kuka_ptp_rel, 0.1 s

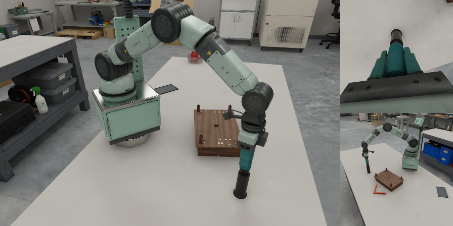R joints -22 53 7 77 -7 50 4, 529 230 171, 1 1 -100, -46 89 0, 36. Camera 920 -245 697, -76 39 -52, 46 89 -2

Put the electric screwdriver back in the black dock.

PTP_REL {A1 -0.01, A2 0.20, A3 -0.02, A4 0.00, A5 -0.02, A6 -0.21, A7 0.01}
GRIP(0.0)
